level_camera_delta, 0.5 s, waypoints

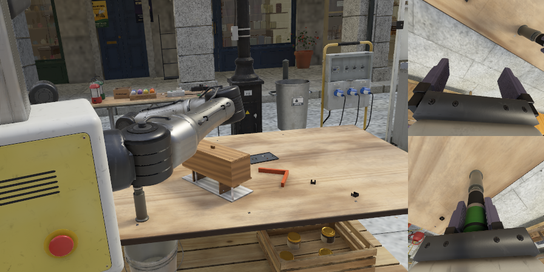R -257 456 1056, 0 100 0, 87 0 -48, 33. L -447 321 922, 0 100 0, 92 0 40, 94. Base. Camera 629, -2 30 95, 100 6 0

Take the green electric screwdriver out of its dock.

R500422500500500500467 L500503500 B500500500
